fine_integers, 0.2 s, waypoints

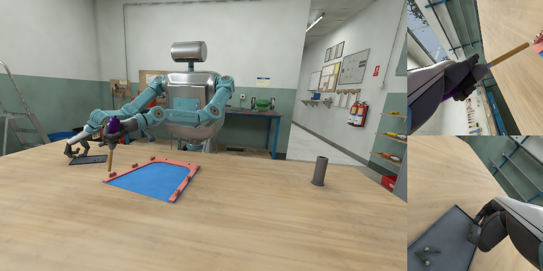R 672 -292 7, 7 6 -100, 76 -65 1, 0, tips 18 37 106, 19 58 108, 6 44 74. L 786 57 161, 87 23 -44, -33 93 -17, 0, tips 66 -96 79, 21 -30 75, 5 -27 62. Base. Camera 1187 598 353, -89 -40 -24, -42 91 4
67231,-29177,689,-28327,-12953,-1369,0,1772,3671,10620,1855,5764,10772,637,4373,7435,78641,5706,16124,-4502,19761,402,0,6574,-9556,7901,2108,-2976,7525,530,-2677,6245,0,0,0

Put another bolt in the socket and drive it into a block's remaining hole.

67198,-29387,390,-28333,-12936,-1433,31,1693,3695,10662,1812,5767,10831,632,4347,7415,78668,5662,16191,-4511,19803,391,46,6459,-9545,8011,2143,-3035,6801,554,-3226,5741,13,-56,0
